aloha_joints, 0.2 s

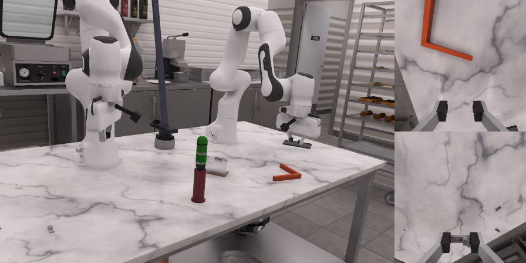R joints -7 -21 -16 158 -9 42 -61, 409 -496 979, 0 0 -100, 72 -69 0, 27. L joints 0 7 4 145 -1 28 -85, 521 328 890, 0 0 -100, -100 -1 0, 36. Camera 1328 -910 1257, -74 62 -25, 63 77 6
[-0.001, 0.123, 0.069, 2.530, -0.009, 0.490, -1.484, 0.45, -0.115, -0.361, -0.274, 2.765, -0.153, 0.728, -1.067, 0.33]

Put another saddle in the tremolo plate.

[-0.002, 0.123, 0.069, 2.530, -0.008, 0.490, -1.485, 0.45, -0.052, -0.368, -0.266, 2.770, -0.139, 0.732, -1.172, 0.00]
